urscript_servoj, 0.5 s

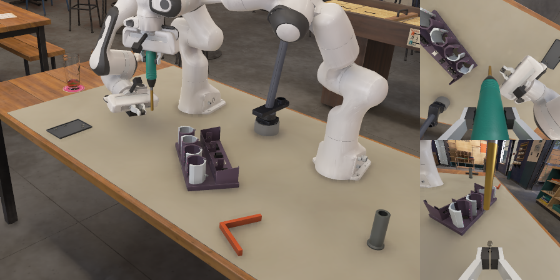R joints 3 17 -16 151 86 81 7, 431 -265 122, 17 95 -25, 98 -15 10, 2. L joints 13 34 58 86 -29 76 95, 433 -200 343, 0 0 -100, 37 -93 0, 36. Camera 1479 1068 888, -65 -61 -46, -70 72 4
servoj([0.0449, 0.2906, -0.2731, 2.6428, 1.4928, 1.4117, 0.1170]) # right
rq_move(250) # right
servoj([0.2192, 0.5962, 1.0082, 1.4972, -0.5110, 1.3293, 1.6533]) # left
rq_move(141) # left

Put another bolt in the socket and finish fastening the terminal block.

servoj([0.1027, 0.3091, -0.1873, 2.6593, 1.6378, 1.4000, 0.1847]) # right
rq_move(254) # right
servoj([0.2191, 0.5950, 1.0087, 1.4955, -0.5100, 1.3314, 1.6527]) # left
rq_move(171) # left
